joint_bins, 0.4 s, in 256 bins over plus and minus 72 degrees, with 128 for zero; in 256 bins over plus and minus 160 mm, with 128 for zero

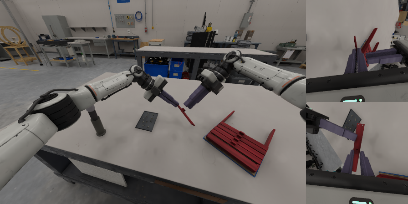R joints 94 31 -86 47 -52 96 4, 568 -158 143, -19 61 -77, 24 -74 -63, 20. L joints 86 9 -80 47 -54 65 39, 603 -102 124, -2 -79 -61, 19 -61 77, 4. Torso joints 218. Base. Camera 158 3 445, 82 3 -57, 4 -100 0

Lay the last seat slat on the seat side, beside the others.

126 130 128 134 128 123 131 39 128 128 128 128 128 128 128 0 128 128 128 128
